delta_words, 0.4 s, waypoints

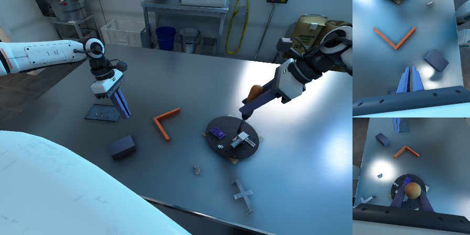R 229 374 395, -44 87 22, 46 1 89, 34. L -200 474 451, 22 96 -15, -18 -11 -98, 9. Base. Head 33 47. Camera 1310, 0 74 68, 100 0 0

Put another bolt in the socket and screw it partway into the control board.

R right 1 down 3 near 2 tipaway 0 close 34 L left 79 up 3 away 53 tipaway 4 ccw 4 tipleft 13 open 1 B500500500 E499500
